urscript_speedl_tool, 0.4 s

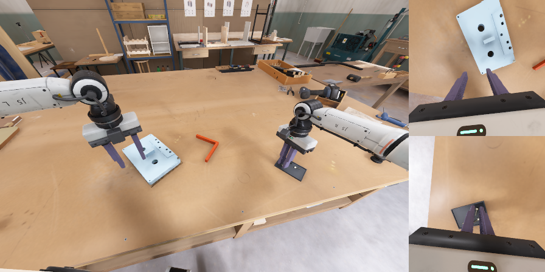R 350 499 358, 4 99 -11, -35 12 93, 14. L -251 386 293, 0 100 0, 85 0 53, 58. Base. Camera 525, 0 68 73, 100 0 0

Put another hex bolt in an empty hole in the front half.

speedl(in_tool([0.000, 0.003, 0.020, 0.01, 0.00, 0.00]), a=5) # right
rq_move(241) # right
speedl(in_tool([0.000, 0.000, 0.000, 0.00, 0.00, 0.00]), a=5) # left
rq_move(140) # left
set_base([0.000, 0.000, 0.000])
